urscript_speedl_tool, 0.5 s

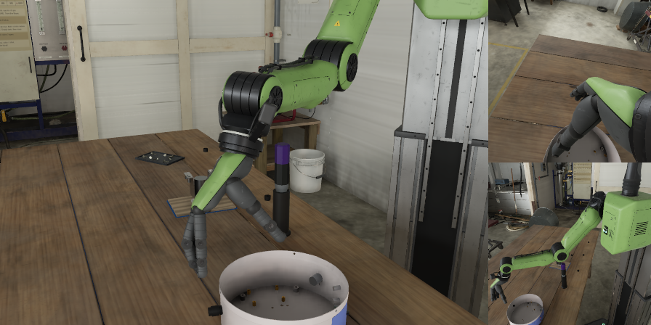R -8 323 598, 39 88 -27, -92 34 -19, 96, tips 15 -12 123, 21 106 124, 4 106 125, -13 107 122. Base. Camera 508, 0 31 95, 100 1 0

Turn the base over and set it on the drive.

speedl(in_tool([-0.070, -0.001, 0.073, 0.06, -0.07, 0.07]), a=5)
rq_move(0)
set_thumb([0.000, 0.000, 0.000])
set_index([0.000, 0.000, 0.000])
set_middle([0.000, 0.000, 0.000])
set_ring([0.000, 0.000, 0.000])
set_base([0.000, 0.000, 0.000])
